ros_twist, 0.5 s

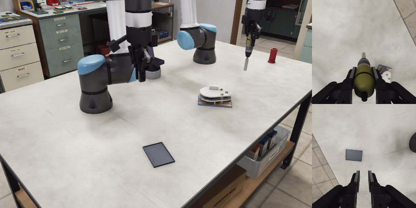R 428 -471 291, 1 0 -100, -95 30 -1, 18. L 440 232 250, 1 0 -100, 80 -60 1, 33. Camera 1019 -997 628, -61 62 -50, 71 70 0

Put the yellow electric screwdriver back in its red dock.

right_twist: {linear: {x: 0.000, y: 0.000, z: 0.000}, angular: {x: 0.00, y: 0.00, z: 0.00}}
right_gripper: {position: 0.018}
left_twist: {linear: {x: -0.024, y: 0.229, z: 0.010}, angular: {x: 0.01, y: -0.01, z: 0.20}}
left_gripper: {position: 0.023}
